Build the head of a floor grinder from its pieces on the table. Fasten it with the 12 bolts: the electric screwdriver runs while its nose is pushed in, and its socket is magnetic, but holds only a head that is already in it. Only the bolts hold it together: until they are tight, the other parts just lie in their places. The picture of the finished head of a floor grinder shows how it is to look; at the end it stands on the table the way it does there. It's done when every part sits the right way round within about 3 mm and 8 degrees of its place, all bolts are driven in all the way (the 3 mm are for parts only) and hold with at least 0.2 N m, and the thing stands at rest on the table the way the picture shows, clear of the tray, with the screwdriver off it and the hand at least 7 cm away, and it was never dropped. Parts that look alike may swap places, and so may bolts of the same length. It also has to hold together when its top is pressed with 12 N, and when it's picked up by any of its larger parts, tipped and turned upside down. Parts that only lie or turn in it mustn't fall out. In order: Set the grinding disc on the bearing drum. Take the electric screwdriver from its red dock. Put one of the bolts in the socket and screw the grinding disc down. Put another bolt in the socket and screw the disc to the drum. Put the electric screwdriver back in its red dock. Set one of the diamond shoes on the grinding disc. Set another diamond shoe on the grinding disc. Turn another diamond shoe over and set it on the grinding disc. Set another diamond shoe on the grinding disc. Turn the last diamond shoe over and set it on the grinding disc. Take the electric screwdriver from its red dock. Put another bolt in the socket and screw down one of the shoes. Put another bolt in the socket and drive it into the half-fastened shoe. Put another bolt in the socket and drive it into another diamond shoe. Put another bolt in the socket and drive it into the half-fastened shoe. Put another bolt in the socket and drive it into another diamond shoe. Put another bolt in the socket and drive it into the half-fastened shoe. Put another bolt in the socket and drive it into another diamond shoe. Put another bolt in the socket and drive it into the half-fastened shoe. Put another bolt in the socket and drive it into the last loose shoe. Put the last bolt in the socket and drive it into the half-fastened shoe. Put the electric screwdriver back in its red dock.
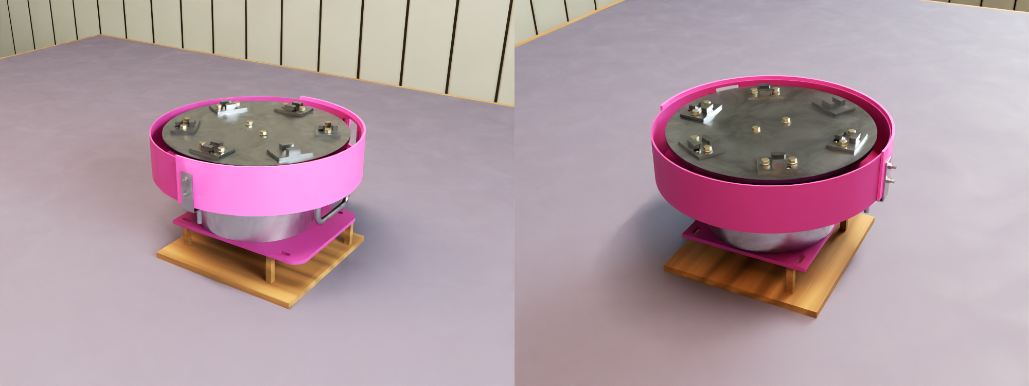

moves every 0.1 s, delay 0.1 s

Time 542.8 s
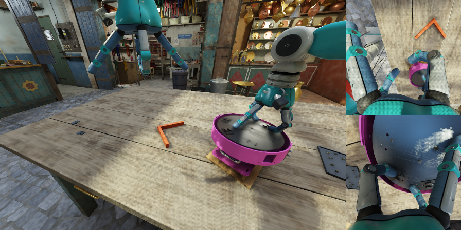C529 R572550325503600501481500598038t500474611i596500608m500525611r404500608e595489257 L487510317499600500468500595029t500521611i596500609m500479611r404500609e427415308 E526528

hold
hold
Rt500499500
hold
hold
hold
hold
hold
hold
hold
hold
hold
hold
Rm500501501
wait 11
R500499500
R500500500
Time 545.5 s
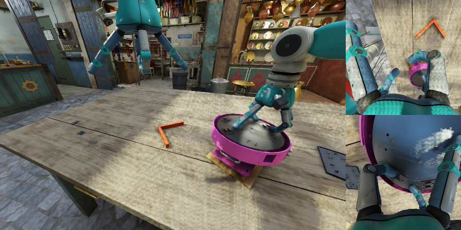C529 R572550325503600501481500598039t500474611i596500608m500526611r404500608e595489257 L487510317499600500468500595029t500521611i596500609m500479611r404500609e427415308 E526528

R500500500
R499500500t500501500m500501500
hold
R498500499
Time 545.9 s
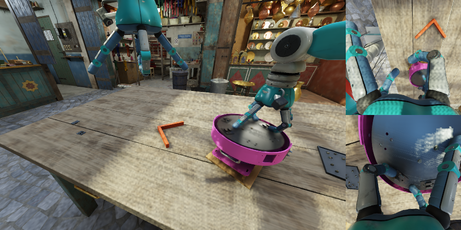C529 R572550325503600501481500598039t500474611i596500608m500526611r404500608e595489257 L487510317499600500468500595029t500521611i596500609m500479611r404500609e427416308 E526528

R499500498
Rm500501501
R500499498
Rt500500501
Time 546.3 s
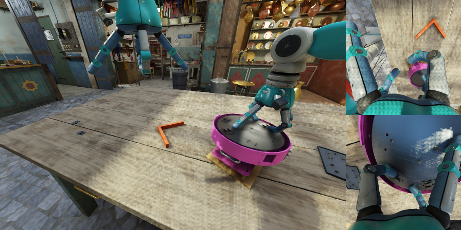C529 R572550325503600501481500598038t500475611i597500608m500526611r404500608e595489257 L487510317499600500468500595029t500521611i596500609m500479611r404500609e427415308 E526528

R501500499m500500501
R501500500
R500500501
Rt500499500
